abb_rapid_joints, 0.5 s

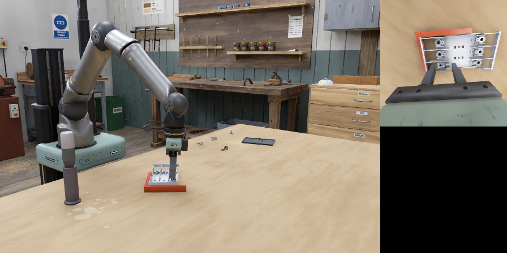R joints 5 38 9 96 -10 49 -31, 582 0 45, -3 -5 -100, -64 77 -1, 41. Torso joints 418. Base. Camera 1280 -786 430, -61 77 -22, 78 62 0
MoveAbsJ [5.2,37.8,8.6,95.7,-10.4,49.1,-31.2], vmax, fine, tool0;
g_MoveTo 40.6;
Set_torso [418.3];
Set_base [0.0,0.0,0.0];

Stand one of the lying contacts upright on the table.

MoveAbsJ [-3.4,34.5,11.4,97.5,-15.9,55.5,-33.2], vmax, fine, tool0;
g_MoveTo 45.6;
Set_base [0.0,-0.2,0.0];
